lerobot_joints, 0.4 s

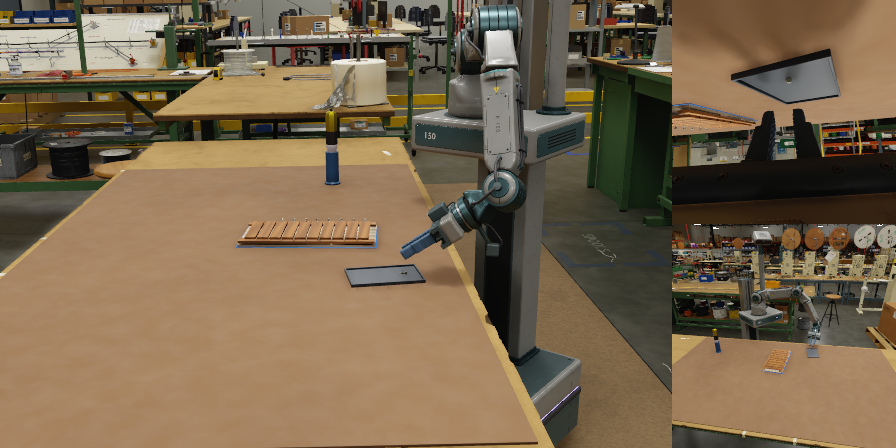R joints -35 74 1 78 -66 64 -32, 609 175 53, 38 -73 -57, 88 47 -1, 18. Torso joints 611. Base. Camera 1824 1026 547, -73 -62 -28, -65 76 -2
{"j1.pos": -35.3, "j2.pos": 73.8, "j3.pos": 1.1, "j4.pos": 78.2, "j5.pos": -66.4, "j6.pos": 64.1, "j7.pos": -31.7, "grip.pos": 16, "t1.pos": 610.6, "forward.pos": 0.0, "left.pos": 0.0, "turn_left.pos": 0.0}

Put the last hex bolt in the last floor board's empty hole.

{"j1.pos": -36.2, "j2.pos": 77.3, "j3.pos": 0.2, "j4.pos": 74.4, "j5.pos": -67.2, "j6.pos": 64.8, "j7.pos": -31.4, "grip.pos": 16, "t1.pos": 610.6, "forward.pos": 0.0, "left.pos": 0.0, "turn_left.pos": 0.0}
